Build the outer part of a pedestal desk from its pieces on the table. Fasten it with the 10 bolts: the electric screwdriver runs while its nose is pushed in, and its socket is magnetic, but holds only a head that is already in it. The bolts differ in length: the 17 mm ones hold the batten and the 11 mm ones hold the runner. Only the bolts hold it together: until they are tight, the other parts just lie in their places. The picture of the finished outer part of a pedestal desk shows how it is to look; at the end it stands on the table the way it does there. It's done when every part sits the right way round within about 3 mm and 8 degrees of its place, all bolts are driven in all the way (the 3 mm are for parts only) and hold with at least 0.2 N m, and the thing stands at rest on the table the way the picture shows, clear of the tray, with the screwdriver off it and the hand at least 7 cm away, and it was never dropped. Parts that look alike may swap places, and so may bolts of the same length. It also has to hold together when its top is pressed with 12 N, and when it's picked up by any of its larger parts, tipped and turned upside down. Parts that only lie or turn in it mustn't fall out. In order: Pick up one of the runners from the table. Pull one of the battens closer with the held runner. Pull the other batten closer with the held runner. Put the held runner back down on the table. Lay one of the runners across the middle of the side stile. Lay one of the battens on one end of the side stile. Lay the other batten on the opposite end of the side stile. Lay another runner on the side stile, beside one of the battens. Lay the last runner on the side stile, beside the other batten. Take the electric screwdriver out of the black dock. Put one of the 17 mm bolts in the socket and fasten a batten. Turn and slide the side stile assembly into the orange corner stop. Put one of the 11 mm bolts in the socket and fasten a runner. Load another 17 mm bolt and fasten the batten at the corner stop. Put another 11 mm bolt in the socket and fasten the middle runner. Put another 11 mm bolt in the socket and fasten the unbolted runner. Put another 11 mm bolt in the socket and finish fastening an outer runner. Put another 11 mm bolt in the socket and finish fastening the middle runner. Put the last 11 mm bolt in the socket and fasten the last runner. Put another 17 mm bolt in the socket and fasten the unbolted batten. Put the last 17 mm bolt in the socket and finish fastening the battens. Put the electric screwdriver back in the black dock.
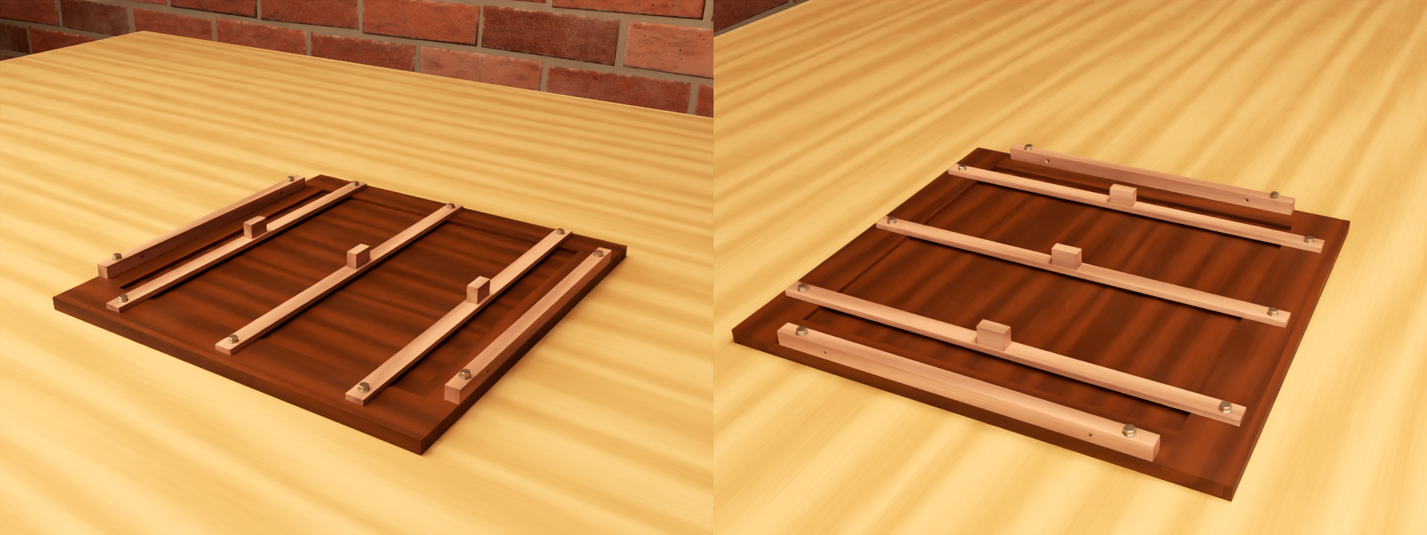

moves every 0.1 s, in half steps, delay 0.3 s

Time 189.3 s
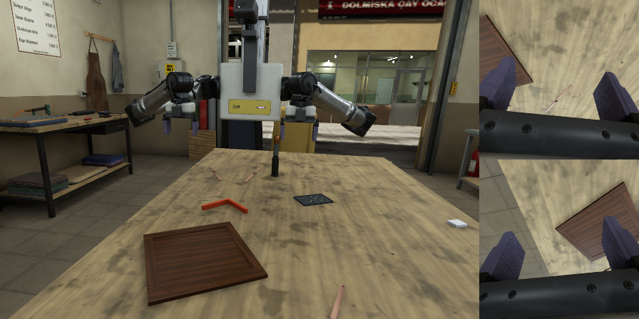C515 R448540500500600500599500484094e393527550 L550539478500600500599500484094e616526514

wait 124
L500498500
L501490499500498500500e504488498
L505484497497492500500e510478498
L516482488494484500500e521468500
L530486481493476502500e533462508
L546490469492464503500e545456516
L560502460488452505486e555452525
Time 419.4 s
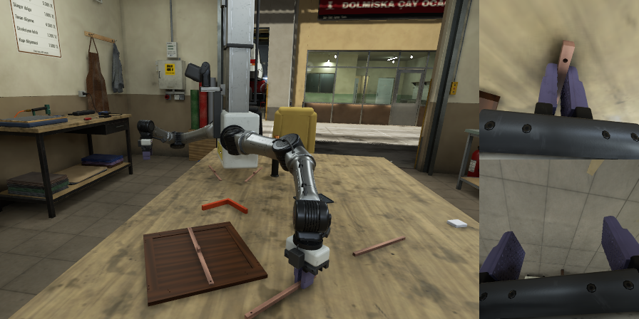C515 R368599642500600500518500402094e397586710 L542614396500600500563500422009e545547475

L452482570500464500500
L445492577501460501500
L444496584501458501500
L444496587501458501500
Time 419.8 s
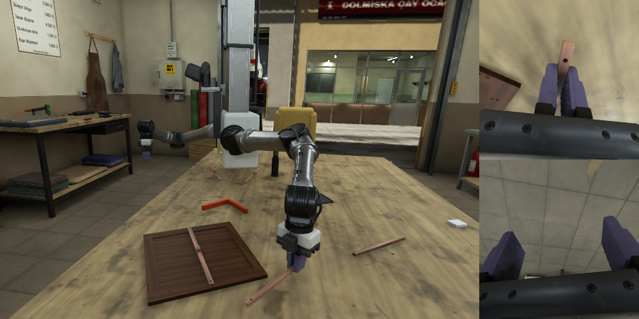C515 R368599642500600500518500402094e397586710 L536608406501600500576499435009e553537483

L444496587500460500500
L446494585501460501500
L444494584501458501500
L446494583500458503500
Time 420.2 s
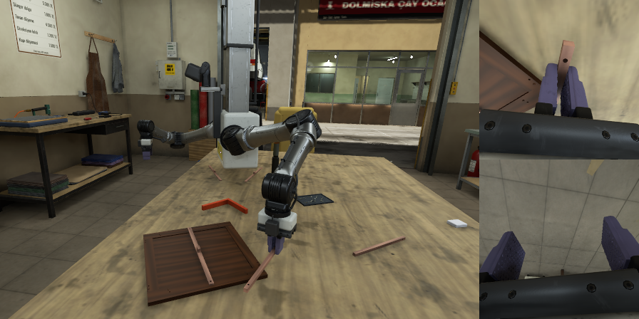C515 R368599642500600500518500402094e397586710 L524607423501600500592499460009e557526490

L446494583501458501500
L447494581501458501500
L447494581500458500500
L448496577500460500500
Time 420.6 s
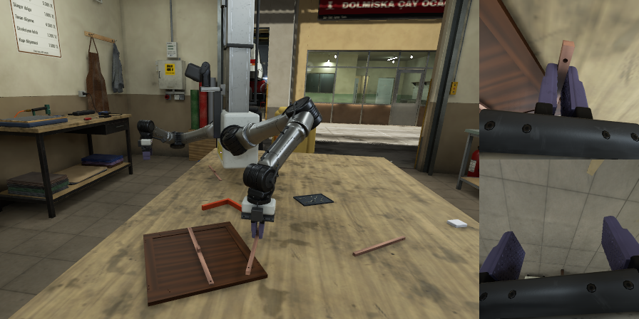C515 R368599642500600500518500402094e397586710 L513605440500600499599500488009e557516495

L449502573501462501500
L456506562501468501500
L466510550501474501500
L477510535501480501500
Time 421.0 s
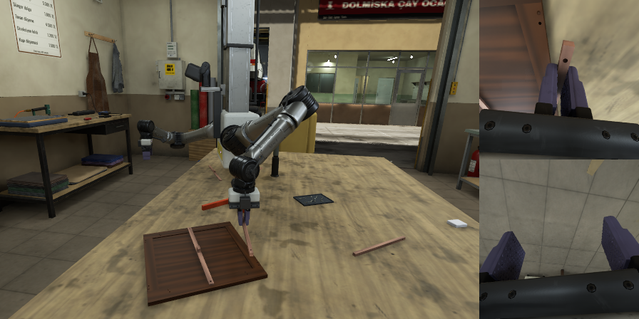C515 R368599642500600500518500402094e397586710 L502604456501600499599499517009e552508497

L487512521500488500500
L492510509
hold
hold
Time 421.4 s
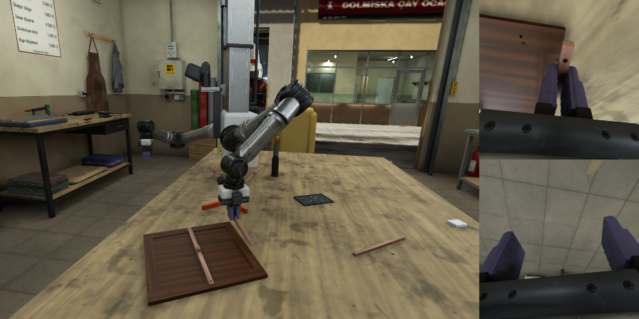C515 R368599642500600500518500402094e397586710 L496606466500600500594500534009e548505495

hold
hold
hold
hold
hold
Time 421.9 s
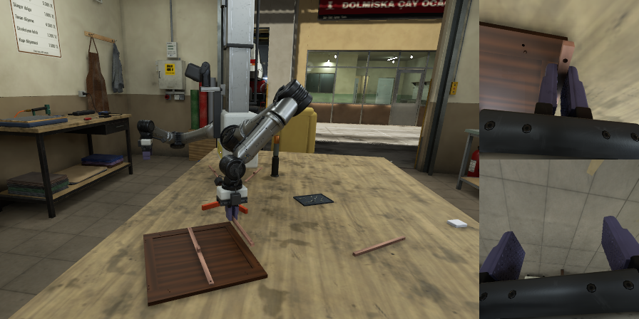C515 R368599642500600500518500402094e397586710 L495607466500600500594500534009e547505495

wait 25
L502502494
L505504488500498500500
L508508475
L512510462
L516512455
L516512458
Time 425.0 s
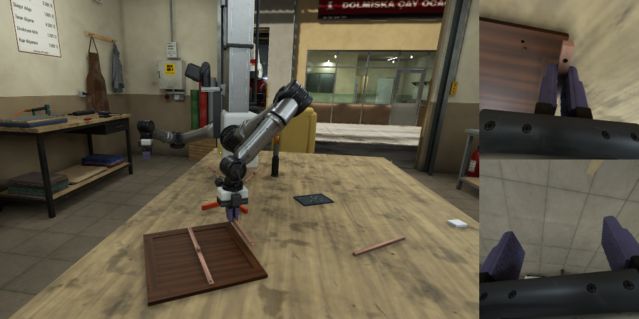C515 R368599642500600500518500402094e397586710 L496608464500600500594500535009e548506494

L512512471
L506512484
L501506493
hold
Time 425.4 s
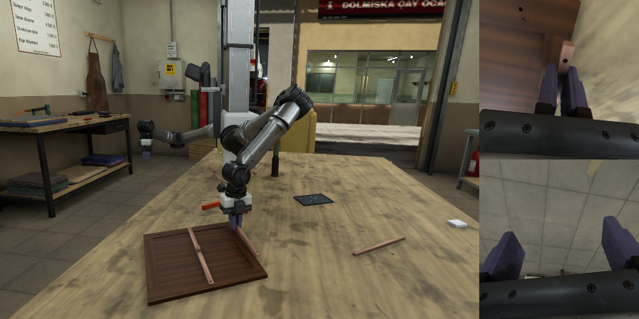C515 R368599642500600500518500402094e397586710 L499611456500600500594500535009e548510492

hold
hold
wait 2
L500502500
L500506500
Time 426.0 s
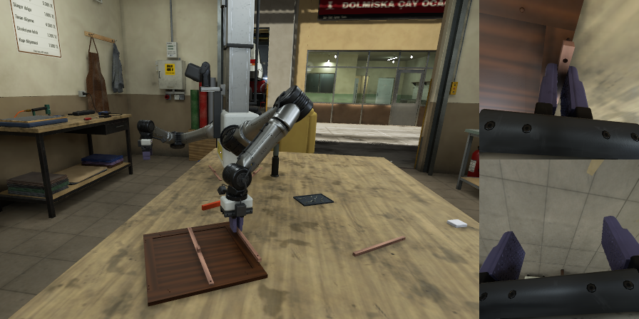C515 R368599642500600500518500402094e397586710 L499611455500600500594500535009e547510491

L500508500
L499508501
L500506500
L500506500
L501506499
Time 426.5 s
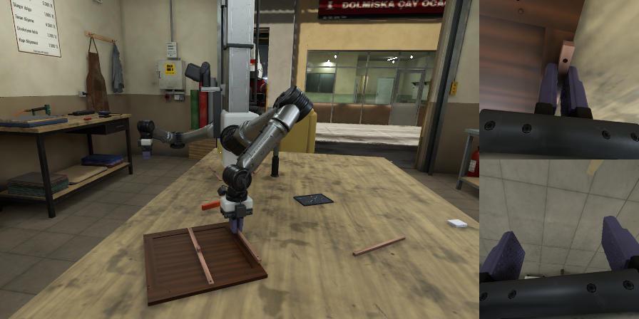C515 R368599642500600500518500402094e397586710 L499613455500600500594500535009e547511490

L500506500
L500506500
L500500500
hold
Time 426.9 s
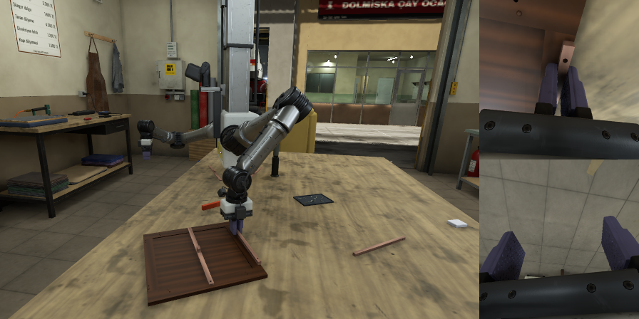C515 R368599642500600500518500402094e397586710 L499614455500600500594500535009e547511490

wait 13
L499500499501500501513
hold
hold
hold
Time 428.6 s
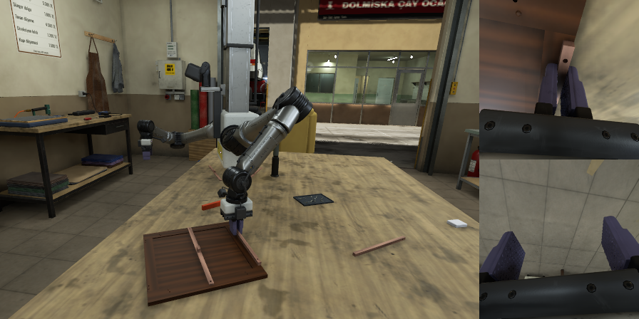C515 R368599642500600500518500402094e397586710 L499614455500600500594500535009e547512490

hold
hold
hold
hold
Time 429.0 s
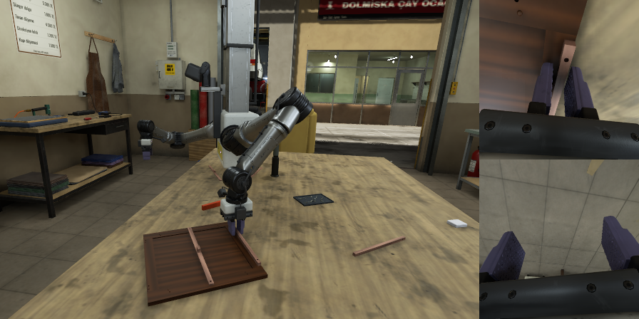C515 R368599642500600500518500402094e397586710 L499614455500600500594500535022e547512490

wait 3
L501492501
L500482503
L497472513
L490468526
L483470541
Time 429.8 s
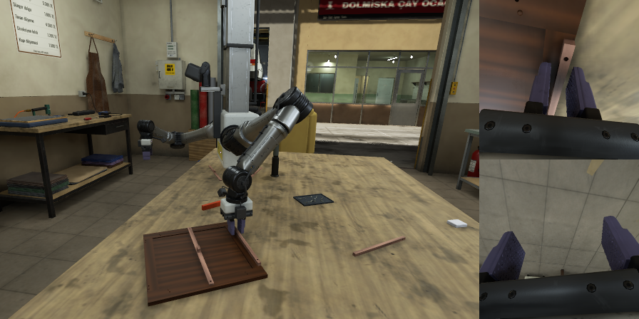C515 R368599642500600500518500402094e397586710 L499612455500600500594500535022e547511491

L480476547
L483486541
L489494528
L494498513
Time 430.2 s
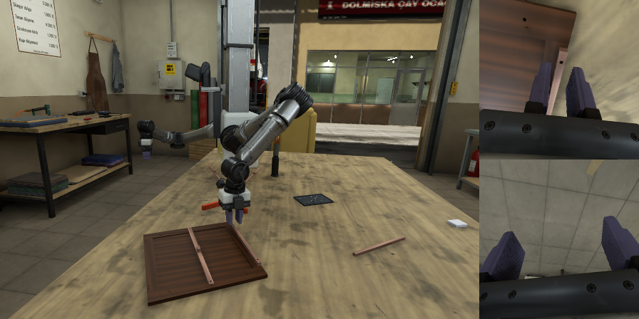C515 R368599642500600500518500402094e397586710 L496606462500600500594500535022e548506495

hold
hold
hold
hold
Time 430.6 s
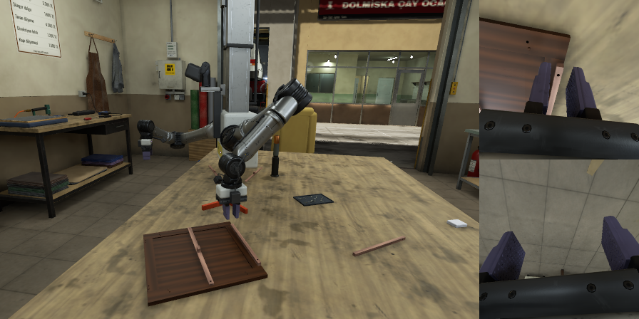C515 R368599642500600500518500402094e397586710 L495606466500600500594500535022e547505495

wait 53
L501494501500498500500
L503488500500496500500
L510480495500490500500
L519474488501484499505
L533470475503474500500
L546472463503466500511
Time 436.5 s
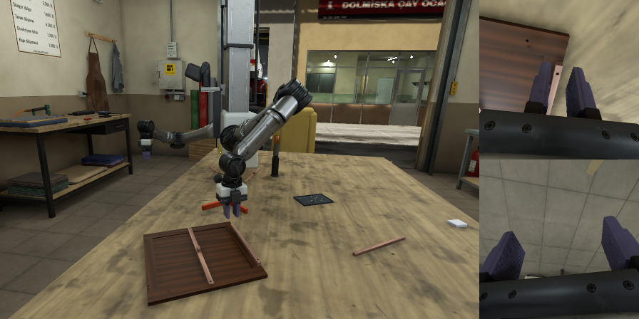C515 R368599642500600500518500402094e397586710 L495604466500600500593500537022e548503497

L561478455504458498500
L573484450505450497517
L580492446505446497500
L584496444503444497516
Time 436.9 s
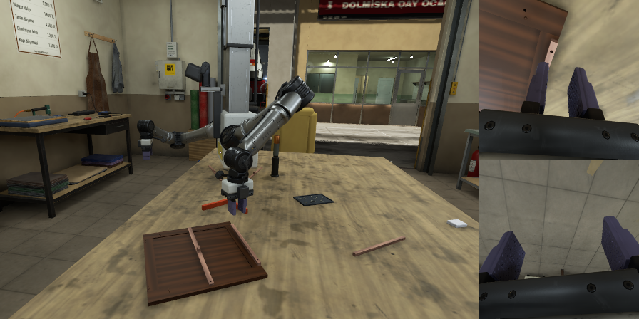C515 R368599642500600500518500402094e397586710 L503598460500600502583499555033e552502502

L585498447504444496500
L586500448504442496503
L588502449505440494500
L592502451505438494500
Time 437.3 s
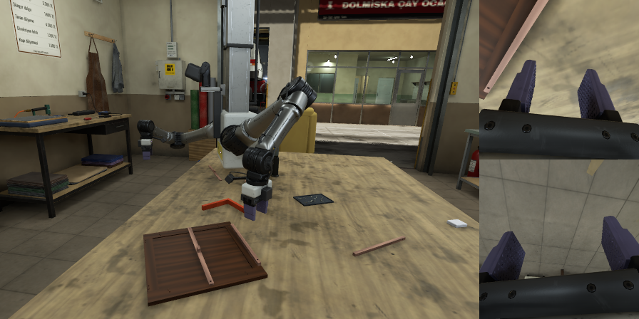C515 R368599642500600500518500402094e397586710 L519597449500600506556495583058e554503503

L594504455507436493500
L594504457505432491500
L594506460505430488500
L596508464505426488500
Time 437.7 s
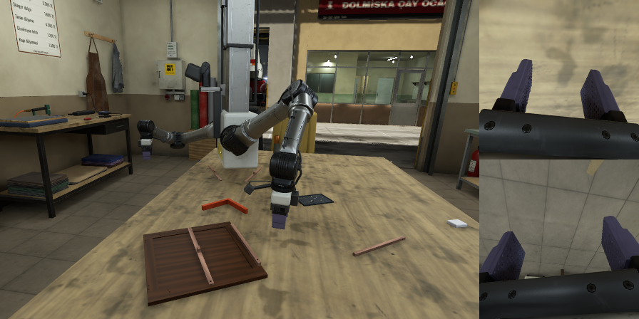C515 R368599642500600500518500402094e397586710 L538597438500599510516490598060e554507499

L597512471506422487500
L598514480508420485500e507546474
L597518487506418484500e520556483
L595522496506414481500e526562488
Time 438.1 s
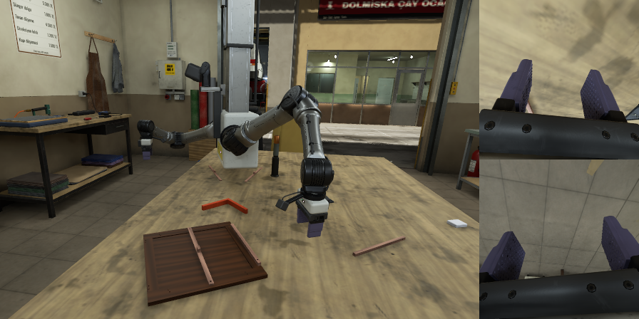C515 R368599642500600500518500402094e397586710 L558598431501599515464486592060e553513494

L590526504507416480500e528562493
L584530510507420480500
L569530513505432483500e518554495
L555528514505446486500
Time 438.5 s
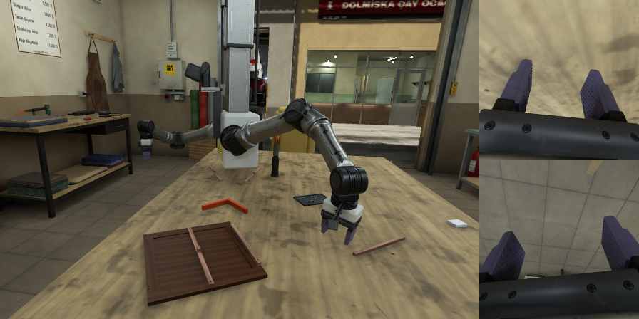C515 R368599642500600500518500402094e397586710 L578602428501598521417489554060e558525491

L538524512504462490500e516536500
L520516507502476494500
L509512502501488496500
hold
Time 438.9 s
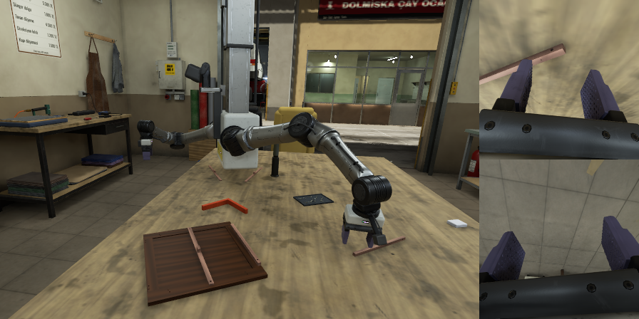C515 R368599642500600500518500402094e396587710 L592607431501597525401498512060e561535490

L500500500
hold
hold
hold
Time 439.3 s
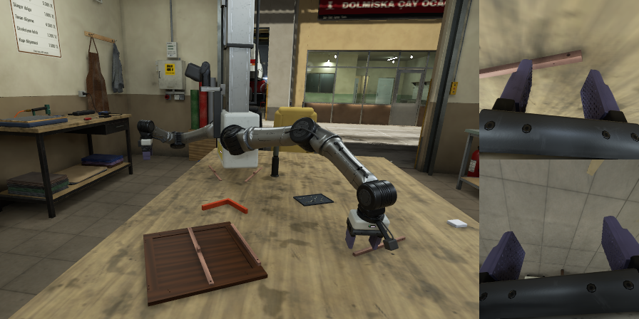C515 R368599642500600500518500402094e397586710 L593610432501597526400500504060e561536490

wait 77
L500500500499502501503
L503500500499506501503
L504500501497514503497
L506502500495524503497
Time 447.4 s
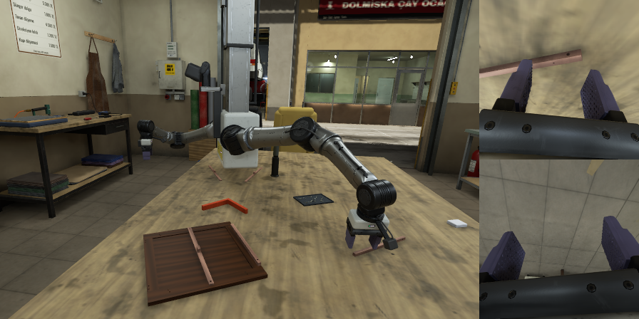C515 R368599642500600500518500402094e397586710 L593609432502597526400501504060e562536490

L506504500492536503500
L506506500490544505497
L507506501491550508500
L509506502489552509500
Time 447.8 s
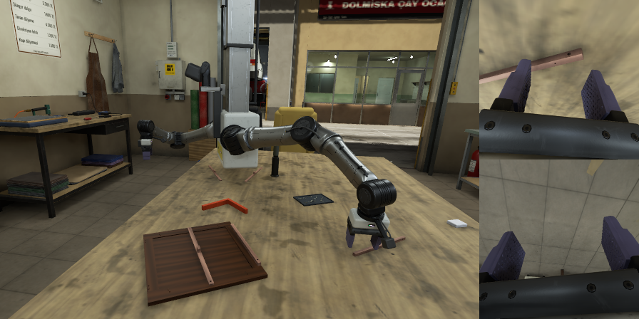C515 R368599642500600500518500402094e397586710 L594610432503597523401499517057e563535492

L507504501488552508500
L506506502488552508497
L507506501489552506500
L507506501489552506497
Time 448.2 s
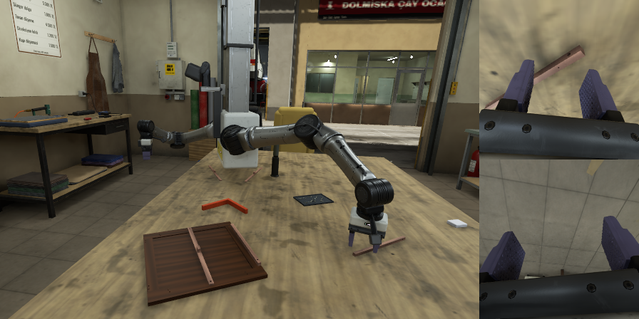C515 R368599642500600500518500402094e397586710 L595611432504599514414496551054e568535497

L506504500489550506500
L506506502491542508497e515508519
L504510501493532505500
L504508501496520502497
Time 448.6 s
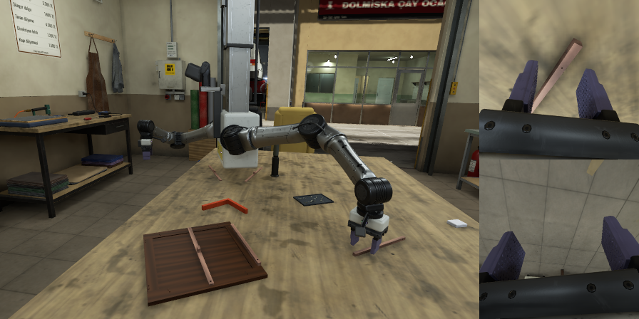C515 R368599642500600500518500402094e397586710 L597612432503600505439498579048e573536503

L501506501499510501500
L501504501499504501497
hold
L500500500500498500497
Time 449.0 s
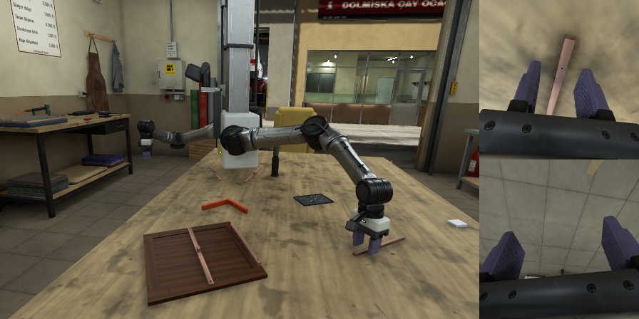C515 R368599642500600500518500402094e396587710 L598613432501600500456500590042e574537504

hold
L500500500500500500497
hold
L500500500500500500497
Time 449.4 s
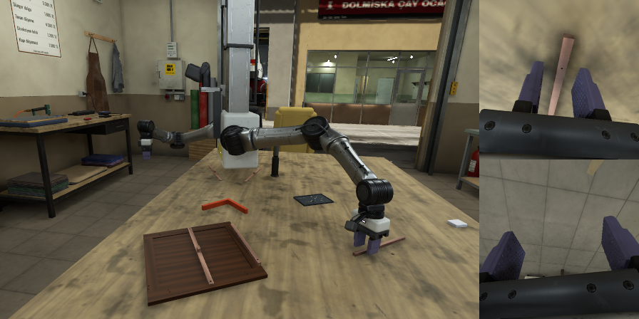C515 R368599642500600500518500402094e396587710 L598614432500600500457500590036e574537505

hold
L500502500500500500497
L500504500
L500508500
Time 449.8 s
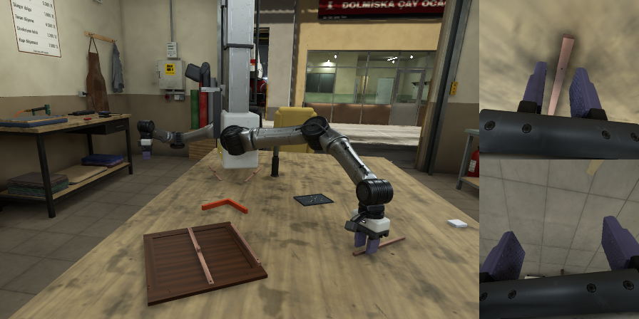C515 R368599642500600500518500402094e396587710 L598614433500600500457500590030e574538505

L500508500
L501508501
L503506500
L501506499500500500503
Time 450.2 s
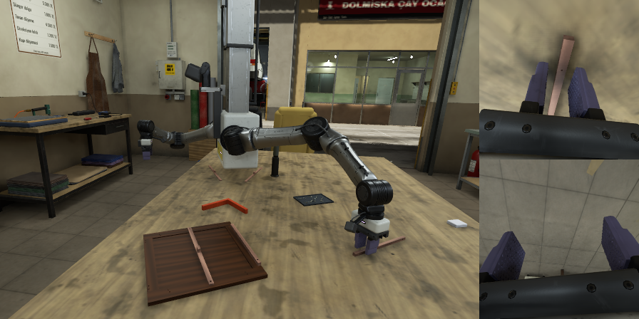C515 R368599642500600500518500402094e396587710 L598615432500600500457500590027e574538504

L499506499
L497506500
L499506501
L500500500500500500497
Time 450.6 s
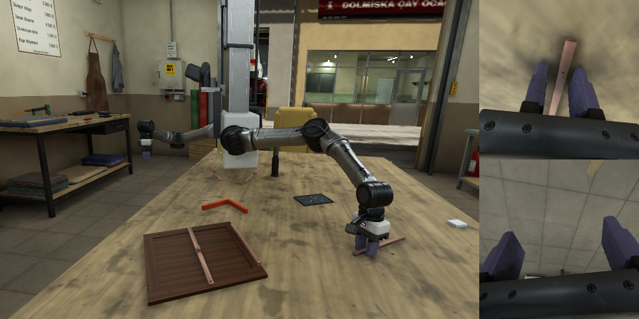C515 R368599642500600500518500402094e396587710 L598616432500600500457500590027e574539504

hold
hold
hold
hold
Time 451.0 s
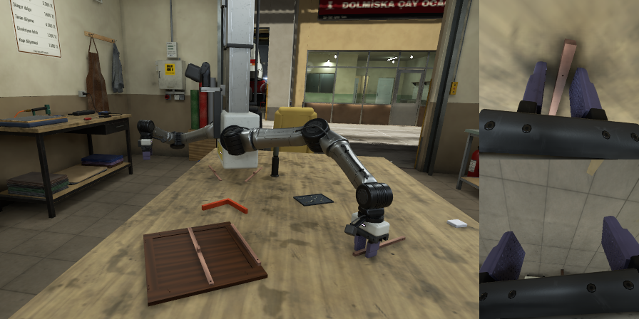C515 R368599642500600500518500402094e396587710 L598617432500600500457500590030e574539504

hold
hold
hold
L500502500500500500503
L500502500500500500497
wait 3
L500502500500500500497
hold
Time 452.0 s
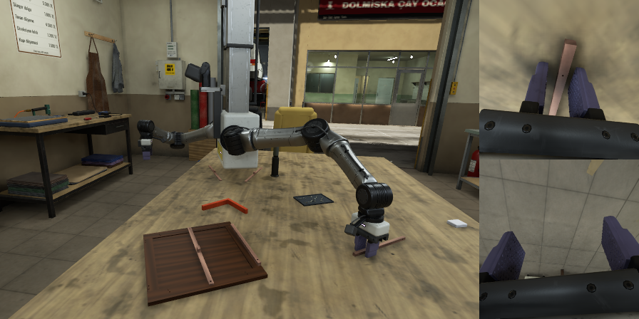C515 R368599642500600500518500402094e396587710 L598617432500600500457500590026e574539504

L500502500500500500497
hold
L500502500500500500497
hold
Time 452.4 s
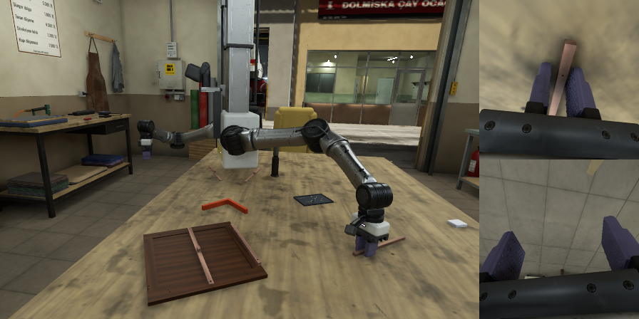C515 R368599642500600500518500402094e396587710 L598617432500600500457500590019e574539504

L500502500500500500497
hold
L499502501500500500497
hold
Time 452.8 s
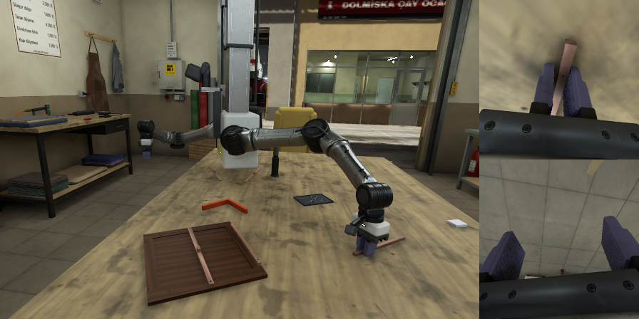C515 R368599642500600500518500402094e396587710 L598617432500600500457500590012e574540504

L499502501500500500497
hold
hold
hold
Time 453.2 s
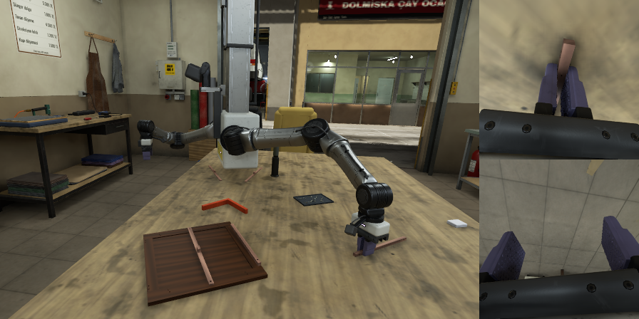C515 R368599641500600500518500402094e396587710 L598617432500600500457500590009e574539504

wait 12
L500500500
L500492500
L500478500
L500460500
L501442499
L503426497
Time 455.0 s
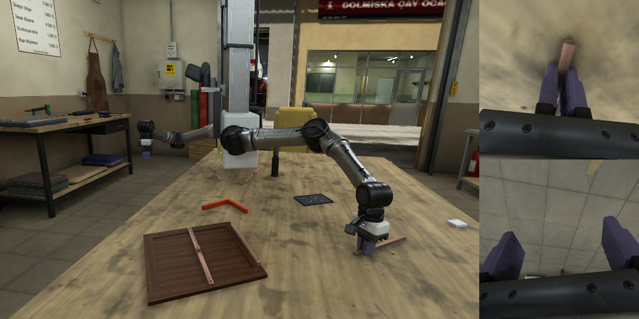C515 R368599642500600500518500402094e396587710 L598615432500600500457500590008e574538504

L503416500
L503408503
L503406503
L501410501
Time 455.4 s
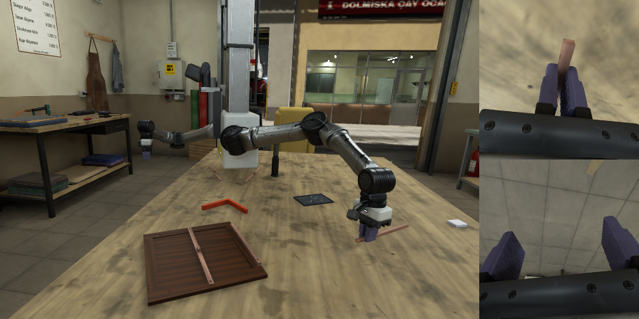C515 R368599642500600500518500402094e396587710 L598601432500600500457500590008e573531506

L499420499e485462502
L499434499
L499450499
L499466501
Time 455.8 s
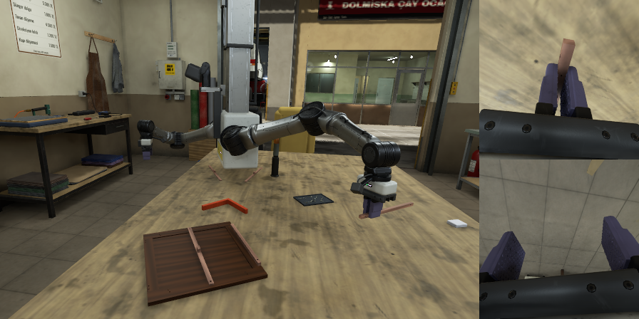C515 R368599642500600500518500402094e396587710 L598582432500600500457500590008e571522508

L499478501
hold
hold
hold
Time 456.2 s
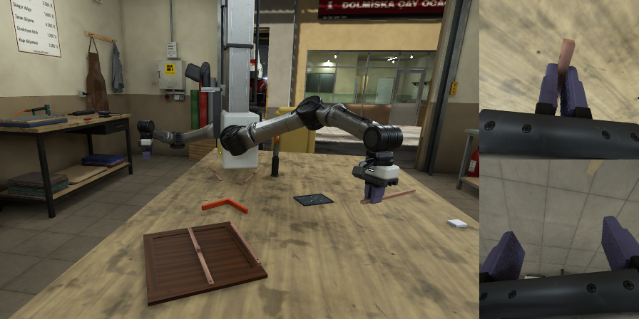C515 R368599642500600500518500402094e397586710 L598574433500600500457500590008e570519509

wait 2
B500500501
B500500505
B500500514
B500500524
B501500534
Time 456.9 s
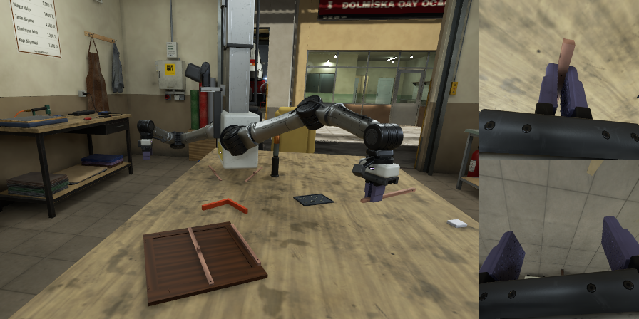C515 R368599641500600500519500402094e396586710 L598574433500600500457500590008e570519509

B501500543
B501500552
B501499560
B501499567
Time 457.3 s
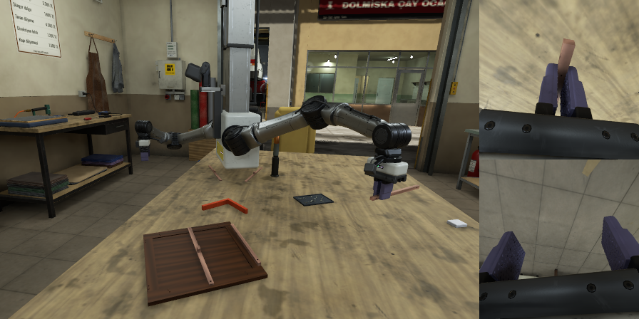C515 R366599631500600500526500403094e388586700 L611574441500600500450500587008e579519516

L501500501 B501500573
B501500577
B501499581
B501499584
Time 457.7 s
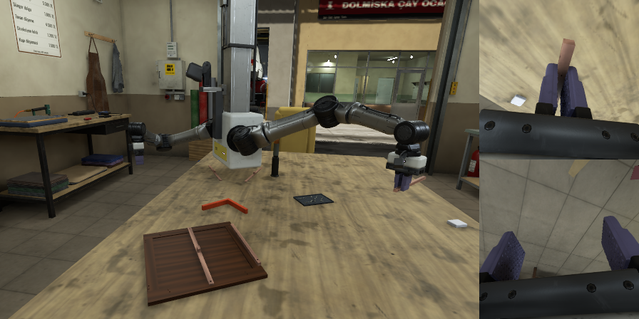C515 R365599608500600500543500410094e373586678 L640574464500600500435500576008e596519533

B501499586
B501499585
B501499584
B501499582
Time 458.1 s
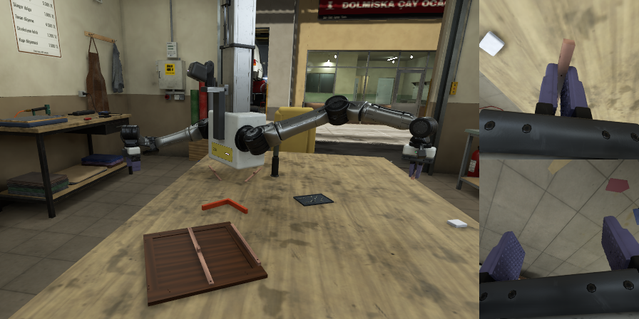C515 R370599578500600501563500422094e361586647 L671574502500600500419500559008e612519559

B501499580
B500499575
B500499569
B501499562
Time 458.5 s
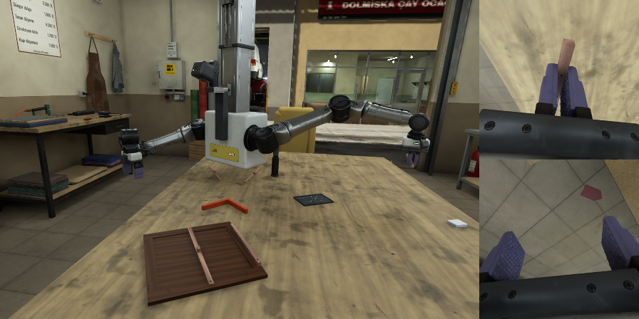C515 R382599548500600501579500439094e357586615 L693574547500600500408500538008e622519588

B501499555
B500499547
B500499539
B500499529
